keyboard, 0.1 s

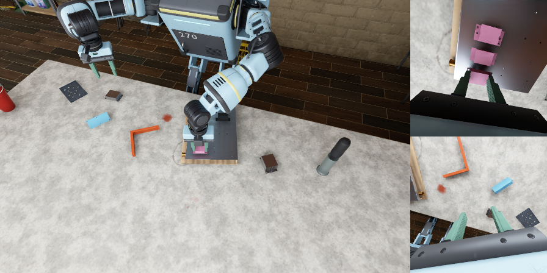R -415 594 757, 0 100 0, -97 0 -22, 55. L -45 787 520, 0 100 0, 100 0 -4, 37. Base. Camera 857, -3 81 59, 100 3 0

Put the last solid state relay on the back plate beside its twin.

L> d1 f2 s1 x36
